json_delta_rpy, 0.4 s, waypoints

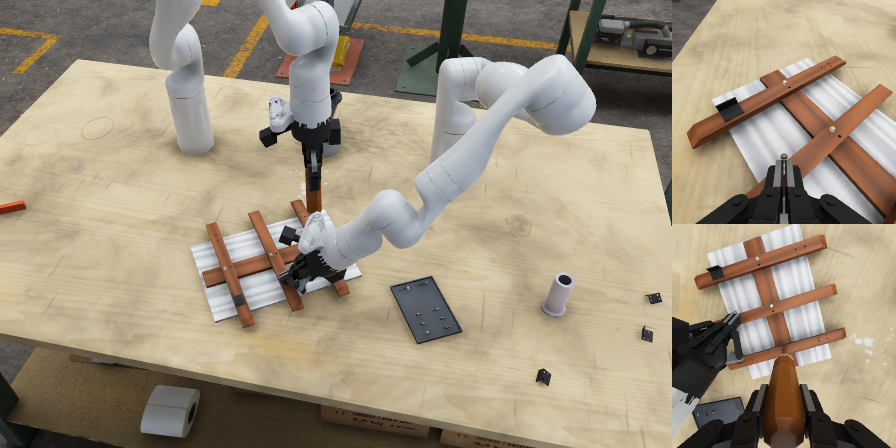R 363 69 220, 1 1 -100, -95 -31 -1, 30. L 490 47 53, -8 -66 -74, -100 5 6, 2. Camera 1254 307 1014, -69 -15 -71, -21 98 0

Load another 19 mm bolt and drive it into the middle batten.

{"right": {"position": {"x": 0.0, "y": -0.3, "z": 11.9}, "rotation": {"roll": 0.5, "pitch": 0.1, "yaw": 0.0}, "grip": 0.00}, "left": {"position": {"x": -0.3, "y": 0.7, "z": -1.5}, "rotation": {"roll": 0.3, "pitch": 0.2, "yaw": 0.2}, "grip": 0.00}}
